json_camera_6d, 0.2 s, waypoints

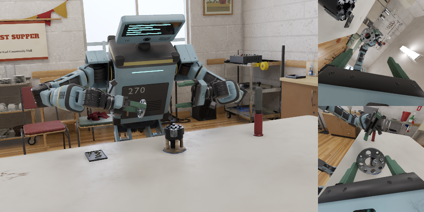R -83 10 1439, 92 19 36, 39 -20 -90, 80. L 91 -47 1503, -94 13 -30, 7 -82 -57, 102. Base. Camera 1247, -5 -98 -20
{"right": {"position": [-0.083, 0.010, 1.439], "rotation": [0.098, -0.962, 0.254, 0.390, -0.197, -0.899], "gripper": 0.080}, "left": {"position": [0.091, -0.047, 1.503], "rotation": [0.323, 0.557, -0.765, 0.065, -0.820, -0.569], "gripper": 0.102}, "base": [0.000, 0.000, 0.000]}

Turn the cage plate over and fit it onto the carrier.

{"right": {"position": [-0.040, -0.014, 1.457], "rotation": [-0.028, -0.980, 0.199, 0.333, -0.197, -0.922], "gripper": 0.070}, "left": {"position": [0.079, -0.046, 1.499], "rotation": [0.302, 0.560, -0.772, 0.081, -0.822, -0.564], "gripper": 0.102}, "base": [0.000, 0.000, 0.000]}
